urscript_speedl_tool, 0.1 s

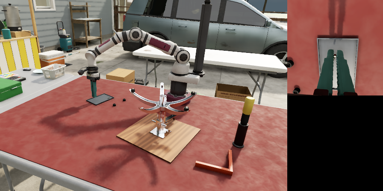R -287 512 1151, 3 99 -13, -71 11 70, 6. Camera 557, 1 40 92, 100 -3 0

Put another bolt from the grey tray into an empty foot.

speedl(in_tool([-0.006, -0.049, -0.006, 0.27, 0.52, -0.48]), a=5)
rq_move(255)
